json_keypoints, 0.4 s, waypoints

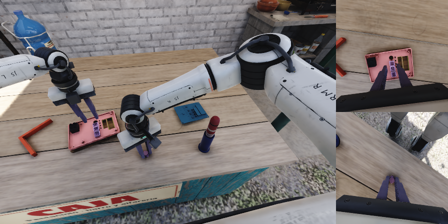R 403 23 20, 0 -1 -100, -37 93 -1, 20. L 574 232 85, 0 0 -100, 24 -97 0, 34. Base. Camera 146 -15 551, 64 -13 -76, -20 -98 0
{"right": {"points": [402.4, 23.7, 140.1, 409.9, 4.6, 20.2, 395.1, 41.5, 20.0]}, "left": {"points": [574.5, 231.9, 205.0, 580.5, 205.6, 85.0, 567.5, 258.2, 85.0]}, "base": [0.0, 0.0, 0.000]}

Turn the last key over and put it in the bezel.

{"right": {"points": [401.5, 24.4, 142.6, 405.5, 15.0, 22.6, 398.0, 33.6, 22.5]}, "left": {"points": [573.8, 233.5, 208.0, 579.3, 204.9, 88.5, 567.3, 257.7, 87.6]}}
